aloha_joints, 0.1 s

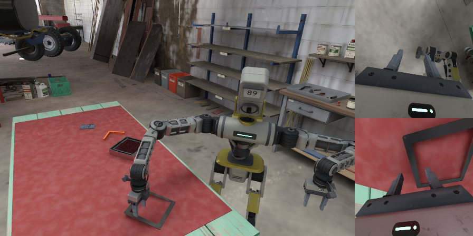R joints 97 50 -113 63 -77 76 104, 534 -408 74, 0 0 -100, -100 7 0, 57. L joints 83 89 -80 132 -88 92 42, 300 340 132, 0 0 -100, 0 -100 0, 56. Torso joints 334. Base. Camera 1256 -15 894, -87 -27 -40, -31 95 3
[1.450, 1.558, -1.395, 2.299, -1.539, 1.612, 0.741, 0.51, 1.697, 0.875, -1.980, 1.095, -1.352, 1.334, 1.814, 0.52, 0.334, 0.000, 0.000, 0.000]

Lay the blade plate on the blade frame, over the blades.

[1.450, 1.557, -1.395, 2.299, -1.539, 1.612, 0.741, 0.51, 1.673, 0.872, -1.980, 1.089, -1.354, 1.311, 1.813, 0.38, 0.333, 0.000, 0.000, 0.000]
